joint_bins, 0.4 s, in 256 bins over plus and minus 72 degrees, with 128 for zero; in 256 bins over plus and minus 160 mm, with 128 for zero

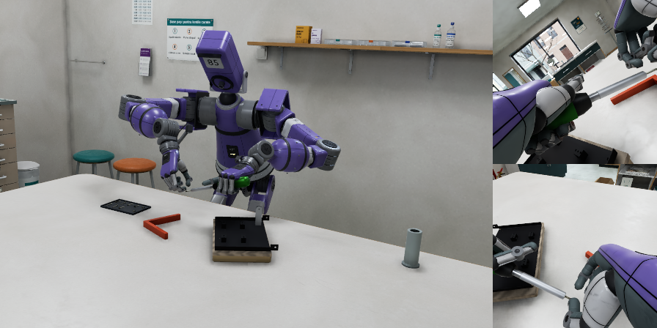R joints 131 23 -100 84 84 -48 80, 617 61 871, -20 51 -83, 97 0 -23, 6, tips 17 32 107, 18 62 108, 6 44 74, -10 40 66. L joints 90 56 -57 106 39 -44 37, 649 198 857, 40 -11 -91, -86 29 -42, 0, tips 63 -97 79, 21 -32 73, 5 -28 62, -11 -25 58. Torso joints 293. Base. Camera 2004 725 1324, -92 -31 -23, -33 94 4

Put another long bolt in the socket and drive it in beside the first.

128 130 129 127 131 127 116 16 128 128 128 128 128 128 128 128 128 128 128 128 129 129 128 128 131 128 126 0 128 128 128 128 128 128 128 128 128 128 128 128 128 128 128 128
